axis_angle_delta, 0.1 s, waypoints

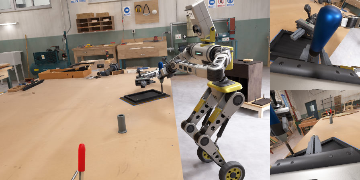R 531 -29 100, 8 100 0, 100 -8 0, 2. L 413 14 150, 25 -81 -52, -96 -29 0, 34. Base. Camera 937 1622 521, -19 -95 -26, -97 22 -8

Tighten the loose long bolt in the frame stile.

right position: 0.0 0.0 0.0; gripper: 0.4
left position: 0.0 0.1 0.0; rotation: -0.89 -0.46 -0.03 0.1; gripper: 2.4
base: 0.0 0.0 0.0
